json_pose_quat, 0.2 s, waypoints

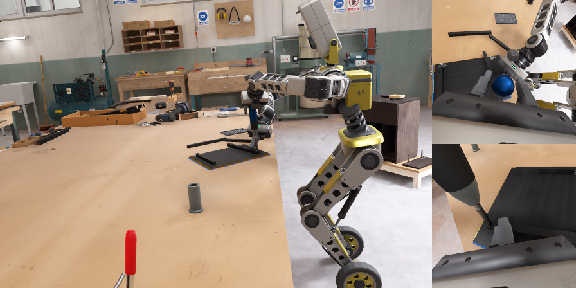R 417 140 37, 36 74 -57, 90 -44 0, 0. L 405 156 206, 16 -69 -71, -98 -20 -2, 52. Base. Camera 317 1846 521, 15 -95 -26, -99 -13 -8
{"right": {"position": [0.417, 0.140, 0.037], "rotation": [0.245, -0.751, -0.469, -0.395], "gripper": 0.000}, "left": {"position": [0.405, 0.156, 0.206], "rotation": [0.233, 0.714, -0.588, 0.302], "gripper": 0.052}, "base": [0.000, 0.000, 0.000]}

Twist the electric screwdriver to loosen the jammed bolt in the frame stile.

{"right": {"position": [0.417, 0.137, 0.015], "rotation": [0.232, -0.766, -0.470, -0.373]}, "left": {"position": [0.405, 0.158, 0.204], "rotation": [0.190, 0.735, -0.604, 0.245]}}
